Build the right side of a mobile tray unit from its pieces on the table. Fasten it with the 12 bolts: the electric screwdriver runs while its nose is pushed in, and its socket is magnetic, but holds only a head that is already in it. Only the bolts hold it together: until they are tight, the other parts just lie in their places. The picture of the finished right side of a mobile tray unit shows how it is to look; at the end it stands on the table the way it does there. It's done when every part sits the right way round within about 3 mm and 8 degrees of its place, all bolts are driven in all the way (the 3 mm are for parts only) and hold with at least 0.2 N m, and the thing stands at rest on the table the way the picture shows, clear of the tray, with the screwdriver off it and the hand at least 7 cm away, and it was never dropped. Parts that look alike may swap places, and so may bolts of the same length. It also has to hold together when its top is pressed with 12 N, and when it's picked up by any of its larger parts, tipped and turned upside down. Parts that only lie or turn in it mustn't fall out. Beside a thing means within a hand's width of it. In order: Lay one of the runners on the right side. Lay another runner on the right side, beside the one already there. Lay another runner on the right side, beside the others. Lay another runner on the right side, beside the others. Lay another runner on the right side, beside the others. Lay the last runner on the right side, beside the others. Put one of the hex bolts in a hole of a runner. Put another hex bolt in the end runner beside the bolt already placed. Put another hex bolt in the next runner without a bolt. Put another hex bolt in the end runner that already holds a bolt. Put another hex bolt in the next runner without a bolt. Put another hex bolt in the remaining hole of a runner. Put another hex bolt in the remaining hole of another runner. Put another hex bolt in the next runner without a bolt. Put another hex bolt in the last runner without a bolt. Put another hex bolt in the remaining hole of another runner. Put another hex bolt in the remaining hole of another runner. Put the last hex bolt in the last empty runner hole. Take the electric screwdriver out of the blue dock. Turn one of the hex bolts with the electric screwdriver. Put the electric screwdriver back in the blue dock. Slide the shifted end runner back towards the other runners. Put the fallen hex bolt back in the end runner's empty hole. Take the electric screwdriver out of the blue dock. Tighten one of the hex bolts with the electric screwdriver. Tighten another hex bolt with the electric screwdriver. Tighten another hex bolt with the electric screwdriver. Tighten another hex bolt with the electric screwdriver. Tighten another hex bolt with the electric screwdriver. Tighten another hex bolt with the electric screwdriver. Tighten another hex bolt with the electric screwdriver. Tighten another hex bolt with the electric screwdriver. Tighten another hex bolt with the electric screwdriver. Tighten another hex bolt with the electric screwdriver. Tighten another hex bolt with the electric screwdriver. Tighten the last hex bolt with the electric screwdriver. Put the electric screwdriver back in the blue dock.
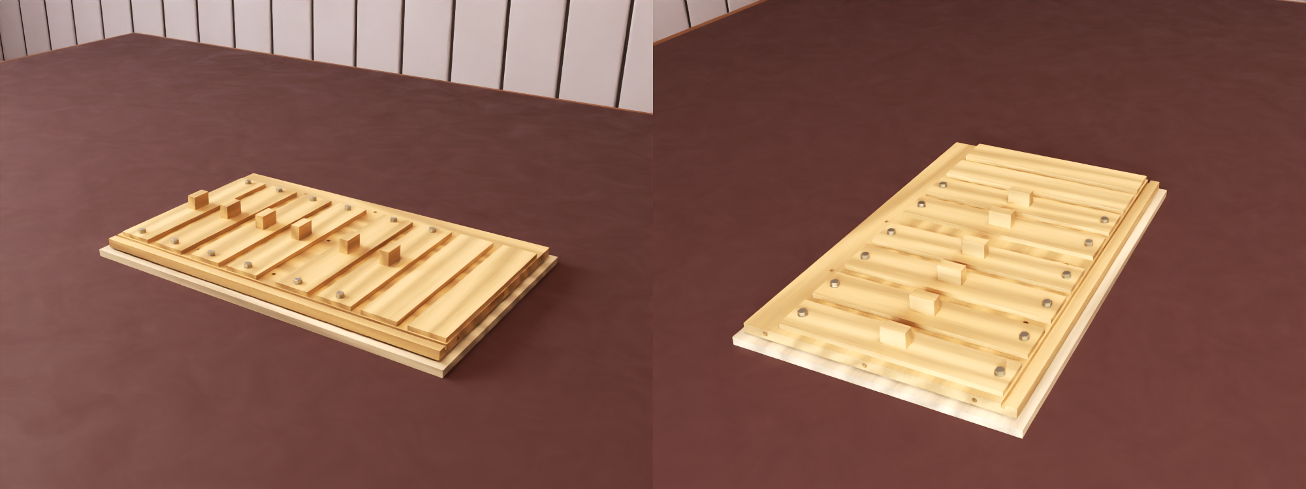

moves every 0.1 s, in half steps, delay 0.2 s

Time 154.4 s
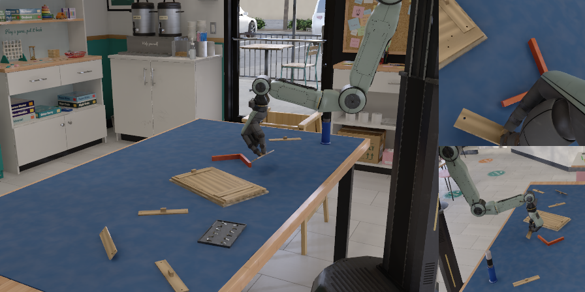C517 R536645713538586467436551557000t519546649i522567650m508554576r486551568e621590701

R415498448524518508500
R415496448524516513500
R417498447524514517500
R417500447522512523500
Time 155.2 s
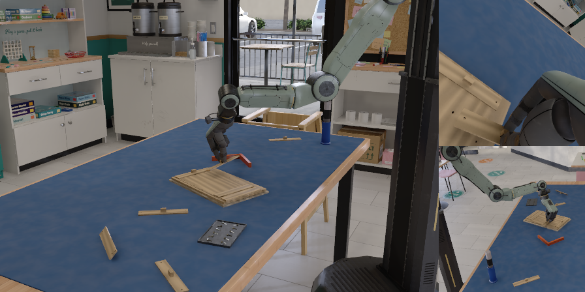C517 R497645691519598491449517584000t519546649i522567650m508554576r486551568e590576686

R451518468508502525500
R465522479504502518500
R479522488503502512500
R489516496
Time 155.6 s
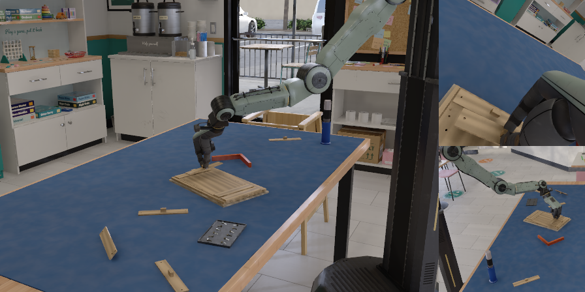C517 R482647682499600501451498587000t519546649i522567650m508554576r486551568e581567678

R498512501
R501506502t504519494
hold
hold
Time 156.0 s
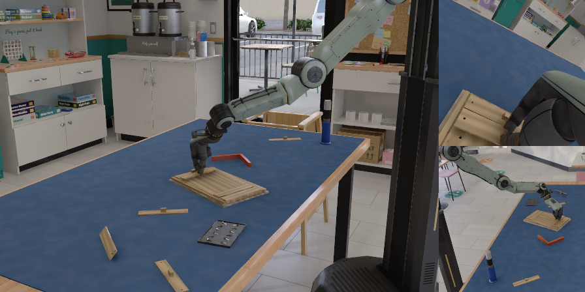C517 R479651681494600503452494588000t519546649i522567650m508554576r486551568e577562675

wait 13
Rt504518493
hold
hold
hold
hold
Rt502518493i503483493
R500502500498500501500
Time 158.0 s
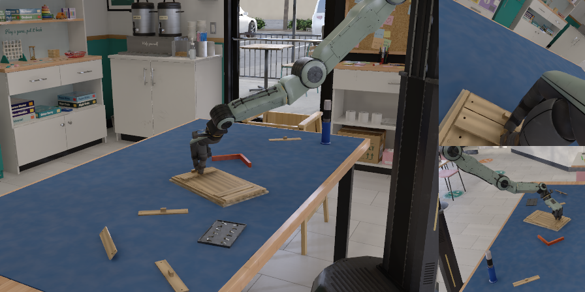C517 R479651681494600503452495588000t520546649i522567650m508554576r486551568e577563676

R502506499
R503508501499498503500
R500508500499498503500
R500508500
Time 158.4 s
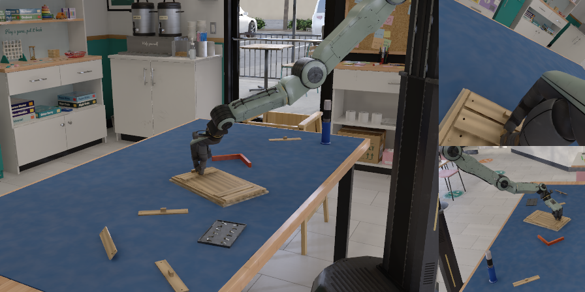C517 R479652681493600502452495588000t519546649i522567650m508554576r486551568e577563676

R500504500
R500506500
hold
hold
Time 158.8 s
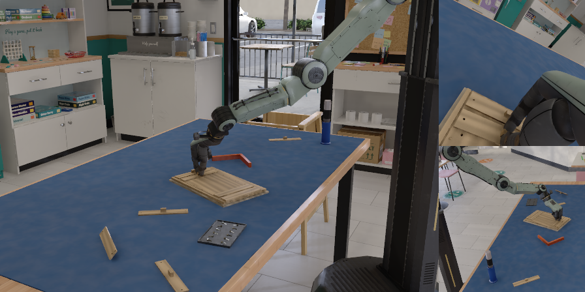C517 R479653681492600502452495587000t519546649i522567650m508554576r486551568e578563676

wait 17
R502502499
R502498499
R502496499
R500494500
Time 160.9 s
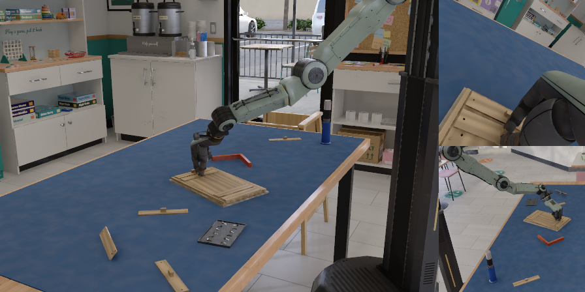C517 R479653681492600502452495587000t519546649i522567650m508554576r486551568e578564676

hold
hold
R500500500
hold
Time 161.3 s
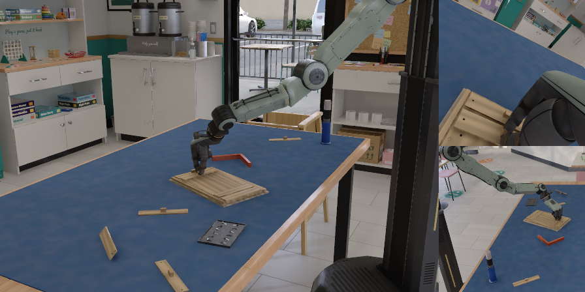C517 R480652681492600502452495587000t519546649i522567650m508554576r486551568e579564676

hold
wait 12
R500502500499500503500
R500504500497502504500
R503506501
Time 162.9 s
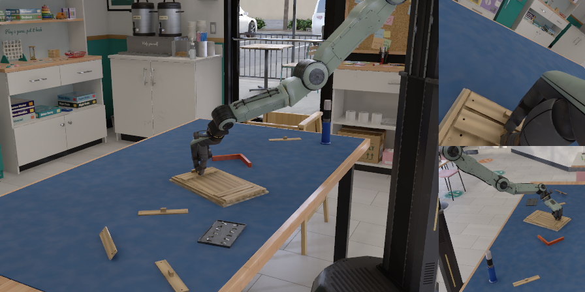C517 R479652681492600501452495587000t519546649i522567650m508554576r486551568e579565676

R500506500
R500506500
hold
R500506500
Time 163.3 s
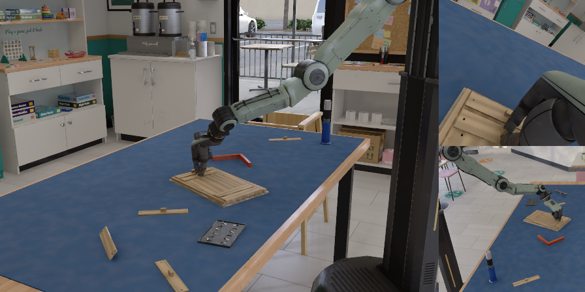C517 R480653681491600501452495588000t519546649i522567650m508554576r486551568e579565676

hold
hold
hold
hold
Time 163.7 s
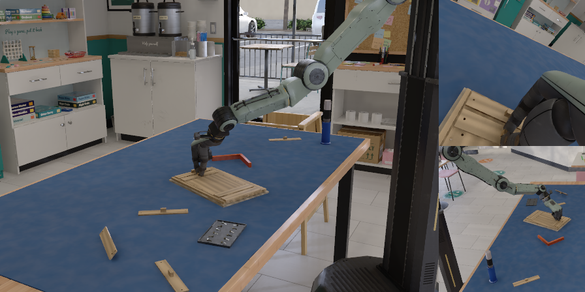C517 R480653681491600500453495588000t519546648i522565649m508554576r486551568e579565676

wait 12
R501502502
R501498502
R501496502
R500496500501500502500
R500496500
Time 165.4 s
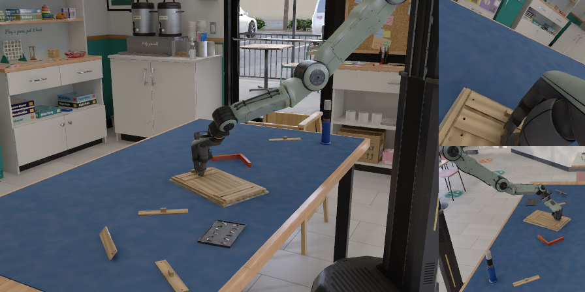C517 R480653681491600500453495588000t519546648i523564649m508554576r486551568e579565677

hold
Rt503518494i502486495
hold
hold
hold
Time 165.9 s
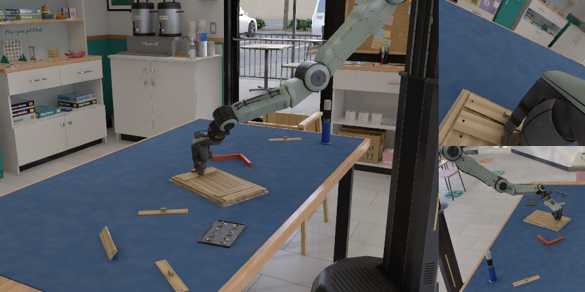C517 R480652681490599501453495588000t518546649i522564649m508554576r486551568e580566677

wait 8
Rt504519493
hold
hold
hold
R500500500497502499500
R499500503491502500500
R497500504489502501500
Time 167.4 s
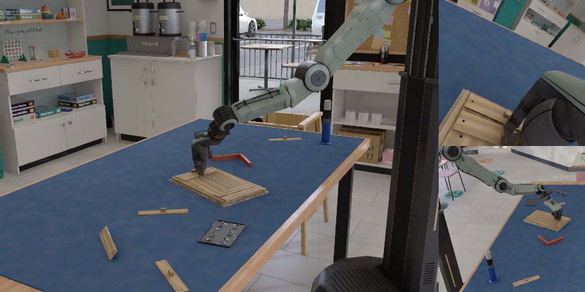C517 R480652681490599500453495588000t518546649i522564649m508554576r486551568e580566677

R500504504491502500500
R499504503i503486494
R500506500497500499500
R500506500i502485494
